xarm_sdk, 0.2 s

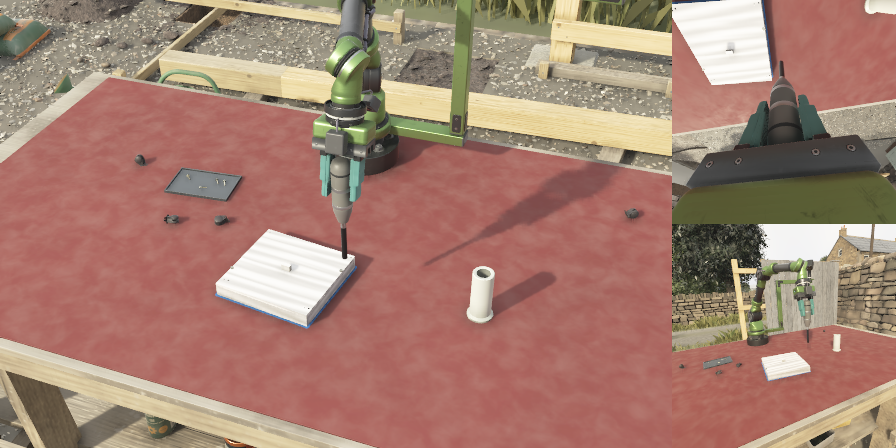R 496 146 259, 22 1 -98, -1 100 1, 40. Camera 1655 613 1116, -74 -31 -60, -37 93 -2
arm.set_servo_cartesian([496.4, 145.9, 259.4, 179.3, 12.6, -179.7])
arm.set_gripper_position(361)

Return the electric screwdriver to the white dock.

arm.set_servo_cartesian([488.8, 196.5, 266.7, 179.3, 12.6, -174.1])
arm.set_gripper_position(271)
